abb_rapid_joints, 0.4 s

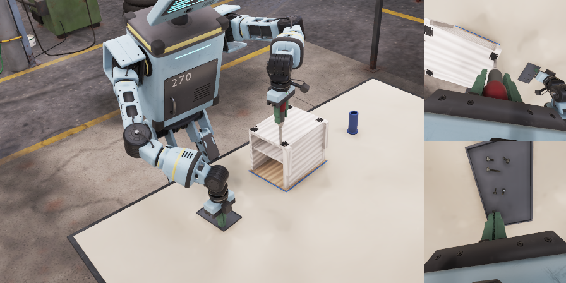R joints 80 27 -84 61 -108 73 -153, 568 -233 16, 0 0 -100, -15 99 0, 2. L joints 118 15 -95 71 -79 92 71, 554 74 324, -2 0 -100, 26 -96 -1, 36. Torso joints 477. Base. Camera 1652 -917 1272, -69 44 -57, 59 80 -10
T_ROB_R: MoveAbsJ [80.3,27.3,-83.9,61.1,-107.9,73.4,-153.4], vmax, fine, tool0;
T_ROB_R: g_MoveTo 1.6;
T_ROB_L: MoveAbsJ [117.9,15.1,-94.9,71.0,-78.6,91.8,70.7], vmax, fine, tool0;
T_ROB_L: g_MoveTo 35.8;
Set_torso [476.5];
Set_base [0.0,0.0,0.0];

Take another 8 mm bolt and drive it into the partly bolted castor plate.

T_ROB_R: MoveAbsJ [81.1,32.2,-79.7,73.0,-104.6,76.1,-136.2], vmax, fine, tool0;
T_ROB_R: g_MoveTo 0.0;
T_ROB_L: MoveAbsJ [117.7,15.2,-95.1,71.5,-78.8,91.5,71.0], vmax, fine, tool0;
T_ROB_L: g_MoveTo 25.8;
Set_base [0.0,0.2,0.0];
